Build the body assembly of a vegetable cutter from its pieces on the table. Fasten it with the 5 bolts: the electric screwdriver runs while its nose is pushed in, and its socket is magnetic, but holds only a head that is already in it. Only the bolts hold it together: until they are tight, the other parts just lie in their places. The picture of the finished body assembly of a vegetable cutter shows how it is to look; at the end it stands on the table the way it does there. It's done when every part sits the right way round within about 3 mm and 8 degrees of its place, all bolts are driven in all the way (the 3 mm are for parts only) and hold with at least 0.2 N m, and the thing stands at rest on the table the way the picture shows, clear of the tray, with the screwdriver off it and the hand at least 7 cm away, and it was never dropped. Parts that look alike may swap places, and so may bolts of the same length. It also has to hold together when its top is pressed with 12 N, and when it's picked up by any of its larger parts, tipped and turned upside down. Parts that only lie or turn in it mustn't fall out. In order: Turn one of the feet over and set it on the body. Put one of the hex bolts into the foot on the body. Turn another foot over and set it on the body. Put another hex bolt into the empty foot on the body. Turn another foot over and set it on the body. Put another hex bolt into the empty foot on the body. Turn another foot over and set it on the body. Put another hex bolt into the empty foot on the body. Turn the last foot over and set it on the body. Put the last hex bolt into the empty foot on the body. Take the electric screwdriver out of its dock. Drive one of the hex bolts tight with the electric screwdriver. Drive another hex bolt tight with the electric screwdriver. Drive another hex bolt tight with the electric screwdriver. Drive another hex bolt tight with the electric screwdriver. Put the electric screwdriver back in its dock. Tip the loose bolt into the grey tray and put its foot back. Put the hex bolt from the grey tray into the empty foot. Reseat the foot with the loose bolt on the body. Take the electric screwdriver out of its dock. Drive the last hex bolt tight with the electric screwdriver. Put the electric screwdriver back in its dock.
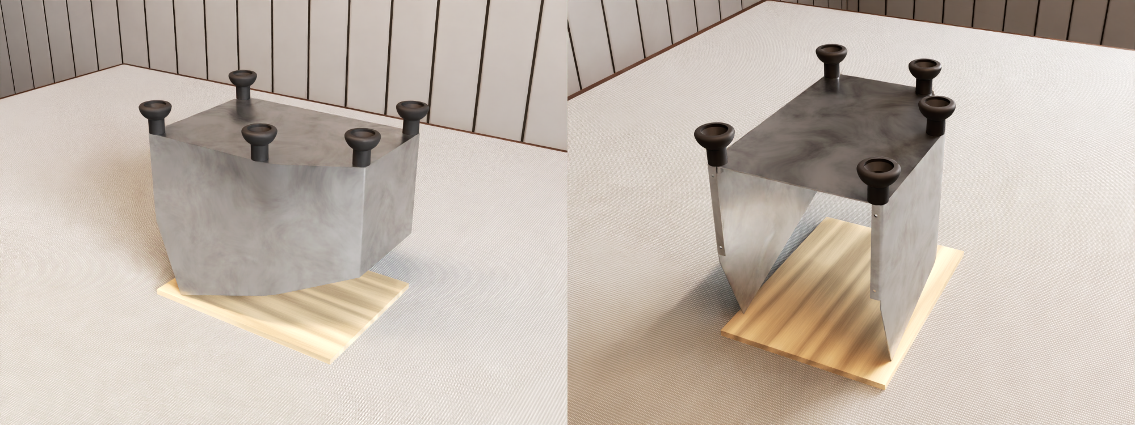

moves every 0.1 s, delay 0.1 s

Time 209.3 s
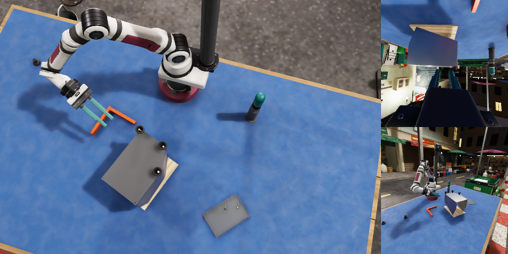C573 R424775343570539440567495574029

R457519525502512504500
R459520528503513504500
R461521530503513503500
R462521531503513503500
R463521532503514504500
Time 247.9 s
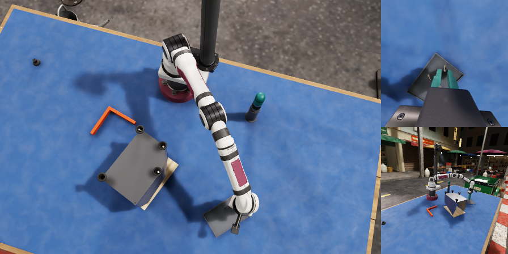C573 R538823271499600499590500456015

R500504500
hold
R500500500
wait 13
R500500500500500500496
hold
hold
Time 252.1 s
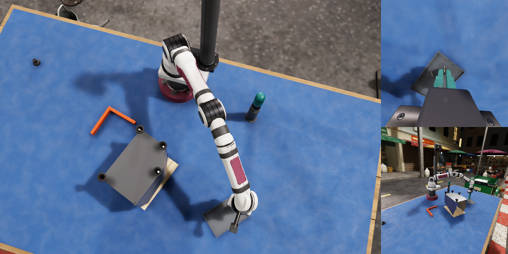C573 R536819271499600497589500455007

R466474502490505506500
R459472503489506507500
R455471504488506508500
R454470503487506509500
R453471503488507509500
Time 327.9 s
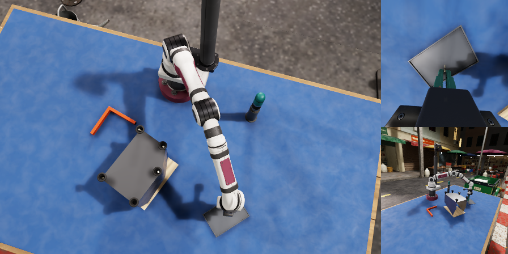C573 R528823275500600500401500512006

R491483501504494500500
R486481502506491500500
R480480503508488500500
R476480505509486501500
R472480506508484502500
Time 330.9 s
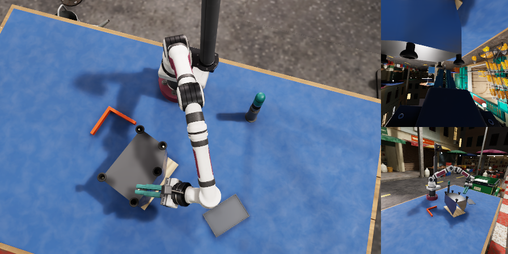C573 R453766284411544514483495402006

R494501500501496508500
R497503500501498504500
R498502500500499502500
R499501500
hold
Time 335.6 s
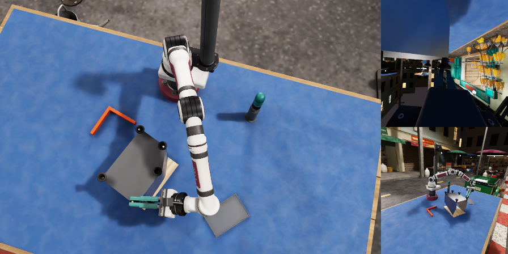C573 R449770274406532508490495401006

hold
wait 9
R500500500499500500514
hold
hold
hold
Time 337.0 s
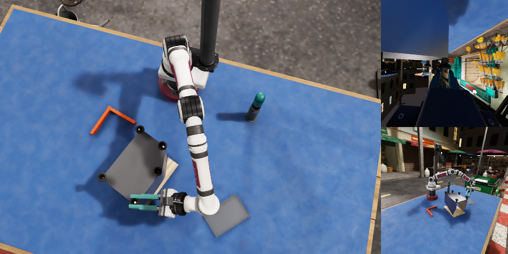C573 R449770274406532507490493401020

hold
hold
hold
hold
hold
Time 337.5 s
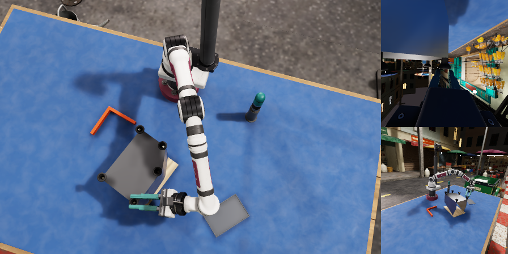C573 R449770274406532507490493401020

hold
hold
hold
hold
hold
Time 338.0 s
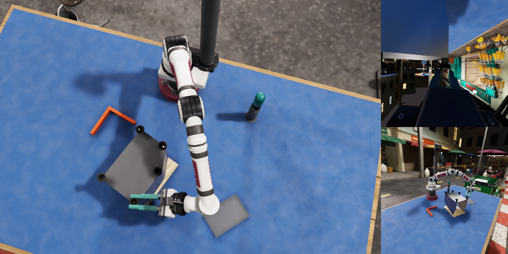C573 R449770274406532507490493401020

hold
hold
hold
hold
hold
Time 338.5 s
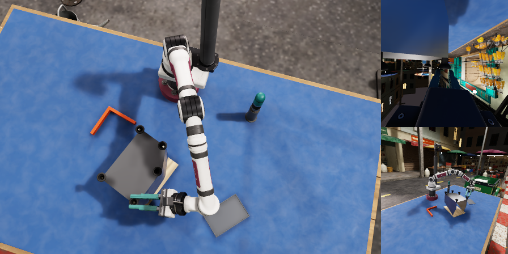C573 R449770274406532507490493401020

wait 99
R500498500
R500496500
R502493501500500499500
R504489503500499497500
R509489508500498494500
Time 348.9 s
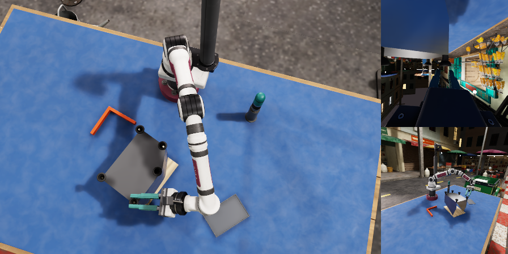C573 R449768275406533507490493401020

R515491513500496491500
R521494518501495488500
R526497522501494485500
R528499523501494483500
R530500520501494482540
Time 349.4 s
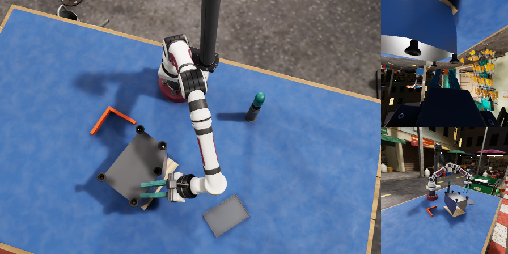C573 R459765283414552498499495400020

R531501516502494482540
R531502513502494482540
R531504511502494482540
R532506509503493481534
R533508508504493481500
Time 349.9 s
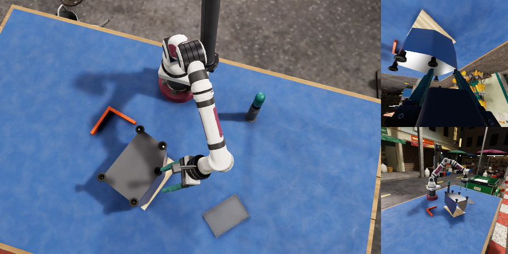C573 R476766291436576490510495401062

R534508508504494482500
R536509510504494482500
R538509513504493482500
R538509516505493482500
R538508520506493482500
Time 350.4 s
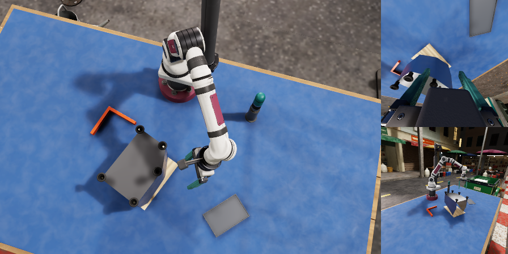C573 R494771296464593489521497402074

R537508524506493482500
R537508527506494482500
R537508530507494482500
R536507531507493482500
R535507533507493482500
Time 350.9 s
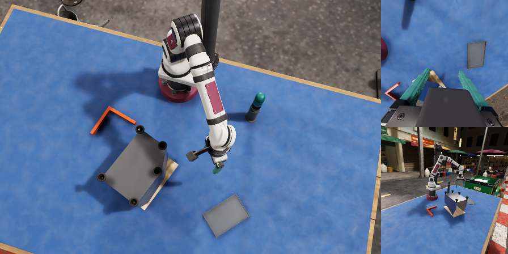C573 R514775310496600497532498405074

R534507535508494483500
R534506537509493483500
R532505539509493483500
R530505541509494483500
R527504543510494483500
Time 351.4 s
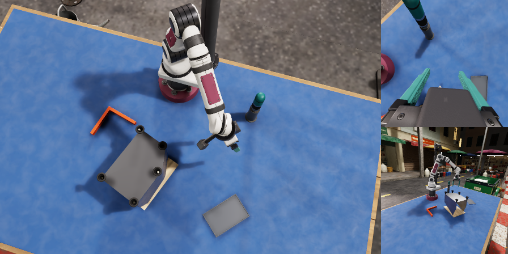C573 R532779329525596511543499410074

R524503543510493484500
R521504542510493484500
R517504538510494485500
R513503533509495487500
R509501526507496491500
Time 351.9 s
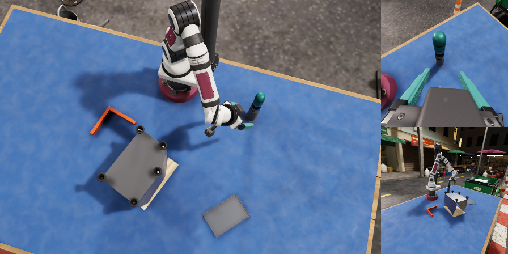C573 R544782350548583529553500415074

R505501517504497494500
R503501509
R501500503501500498500
R500500500501500499500
hold
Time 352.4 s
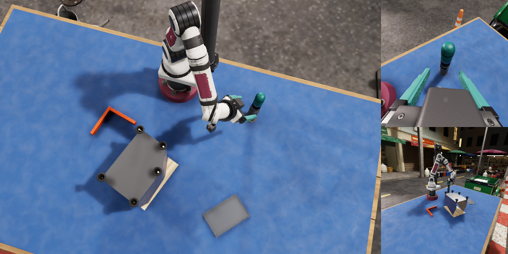C573 R546782357553577535555499417074

R500500500
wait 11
R501500500
R502501501
R505503503
R510505506
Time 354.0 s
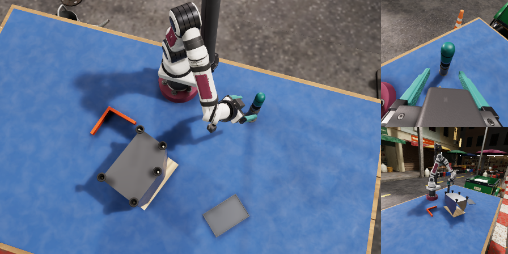C573 R546782357553577535556500417074

R514507508500500500482
R515509509
R516509510
R515508510
R513507509
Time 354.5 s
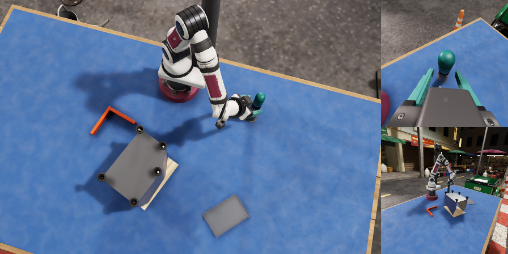C573 R554787361553577536556500417056

R510506507500501500500
R508504505
R505502503500500500500
R503501502500500500460
R502501501500500500460
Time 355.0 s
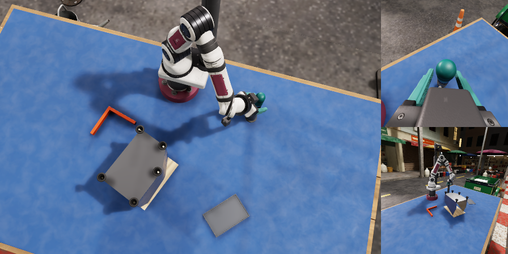C573 R559789364553577535555500417056

R500500500500500500460
R500500500500500500460
R500500500500500500490
R500500500500500500490
R500500500500500500490
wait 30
R500498500
R500494500
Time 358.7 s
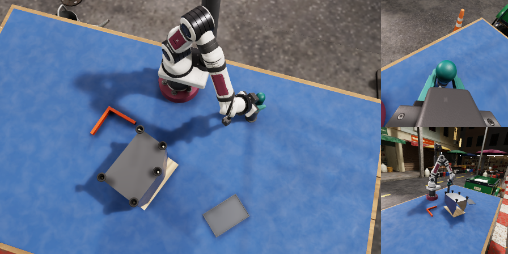C573 R559789364553577535555500417034

R500486500
R500478500
R500471500
R501466499
R501463498
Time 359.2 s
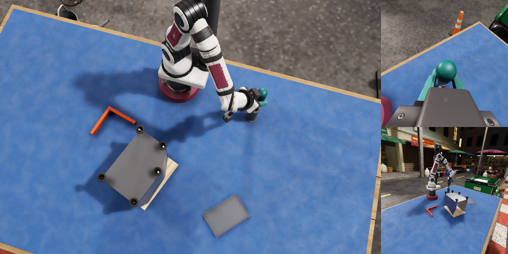C573 R559779364552578535555500417034

R500462499501500499500
R497464495501502499500
R495466489501504499500
R489470480500506500500
R482475471500509500500
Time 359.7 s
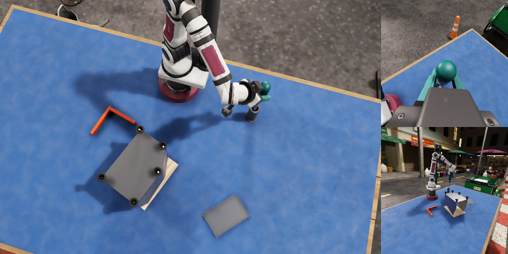C573 R557760361554577533551500414034

R476480465500511500500
R471484462500511500500
R467486460500512500500
R464486460500512500500
R462487462499511500500
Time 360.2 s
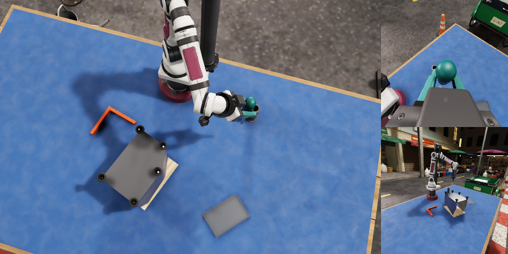C573 R541750342560577522533501406034

R460488465499511501500
R457488469500511501500
R455488473500511500500
R454488477500511500500
R453488480500511501500
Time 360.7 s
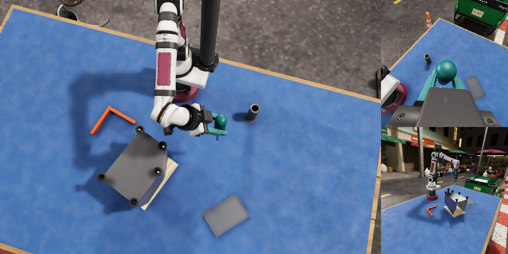C573 R518743326563577509513500401034

R452487484500511501500
R450487488500511500500
R449488491500511500500
R449490493500512501500
R454493495500511501500
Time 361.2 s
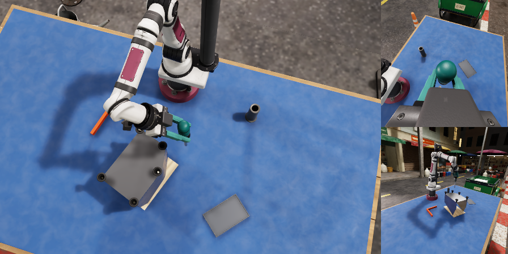C573 R491736320564577495492501400034

R460496498500510500500
R470499500500508500500
R481501500500505501500
R490502500500503501500
hold
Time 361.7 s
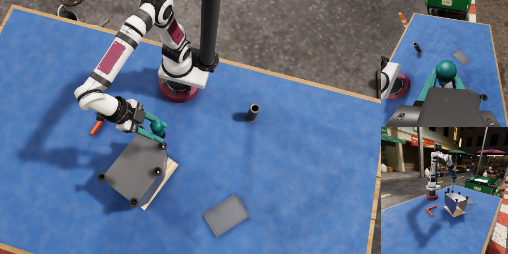C573 R475735320562577486478500402034

hold
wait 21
R499500500
R499504501
R500507501
R500508501
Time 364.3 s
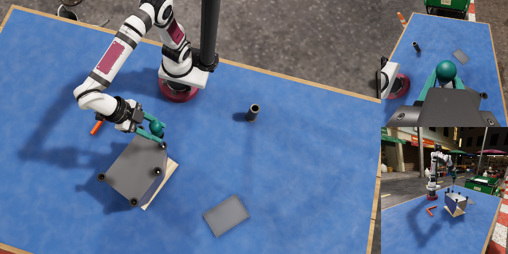C573 R475736320562577486477500403034

R500507500
R500506500
R500505500
R500503500
R499502500
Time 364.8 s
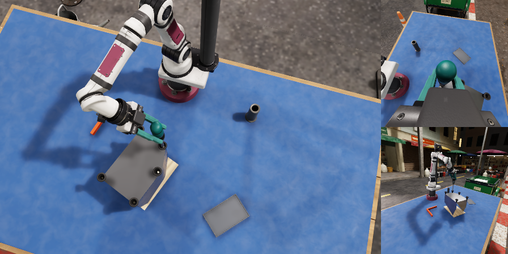C573 R475740320562577486477500403034

hold
R500500500
hold
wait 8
R501500500
R501501500
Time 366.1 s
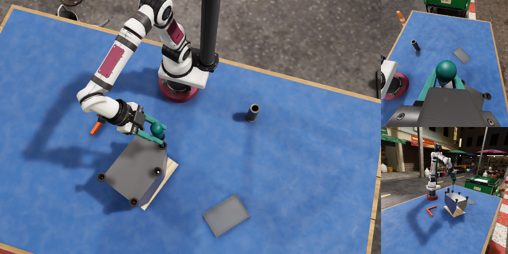C573 R475741320562577486477500403034

R501501500
R501501500
R500501500
R499501500
R499501500
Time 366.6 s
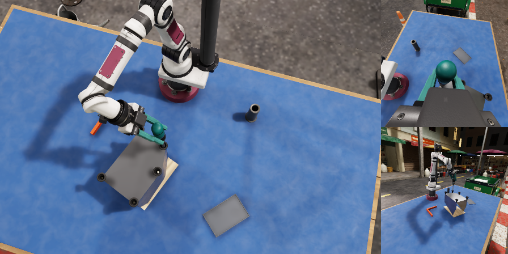C573 R475742320562577486477500403034

R498500500
hold
R498500501
hold
R499500500
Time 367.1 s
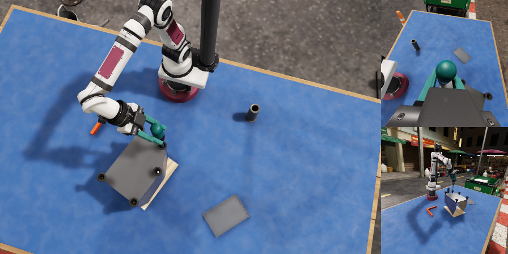C573 R475743320562577486477500403034

hold
hold
hold
R500499500
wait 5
R500499500
R501498500
R501499500
R501500500
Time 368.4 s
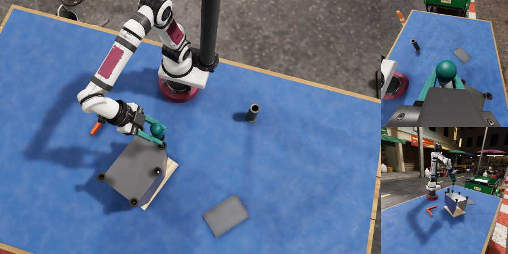C573 R475743320562577486477500403034

hold
R500500500
R499500499
hold
R500500499
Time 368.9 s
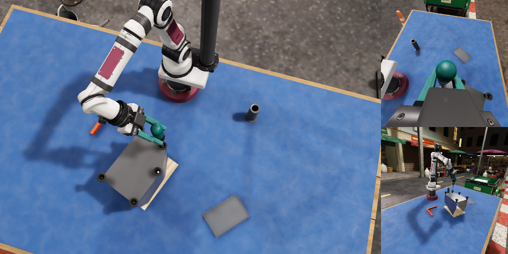C573 R475743320562577486477501403034

R502500499
R502500500
R502500502
R501500502
R499500502
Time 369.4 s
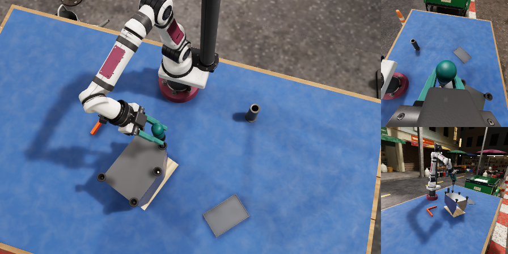C573 R475743320561578485477500403034

R498500502
R498500501
R498500499
R498500498
R499500498
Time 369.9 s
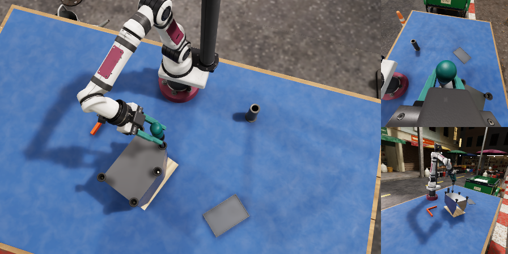C573 R474743320562577485477500403034

R501500498
R502500498
R503500499
R503500501
R502500502
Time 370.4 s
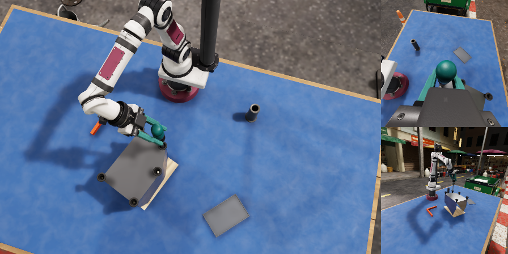C573 R475743320561578486477501403034

R501500503
R499500503
hold
R499500499
hold
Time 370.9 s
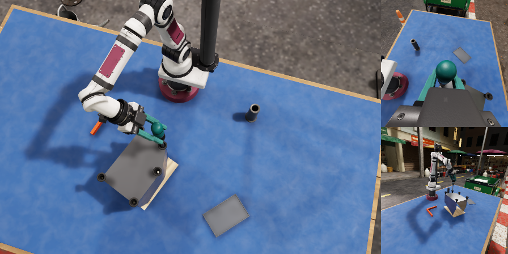C573 R475743320562577485477500403034

R500500499
hold
hold
hold
hold
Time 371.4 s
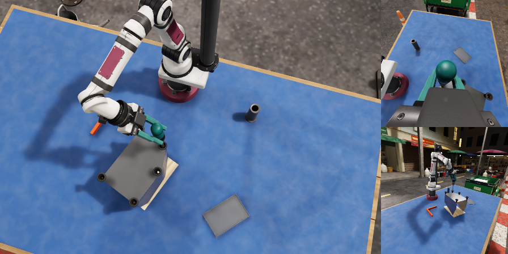C573 R475743320562578486477501403034

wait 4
R500501500
hold
R500502500
hold
R500502500
R500502500
hold
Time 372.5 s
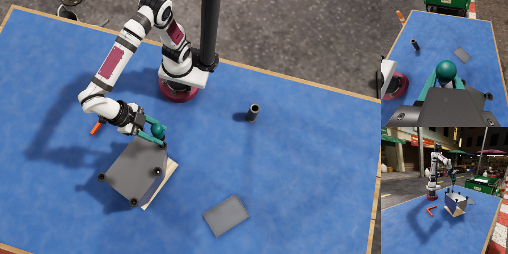C573 R475743320562577486477500403034

R500502500
R500503500
hold
hold
hold
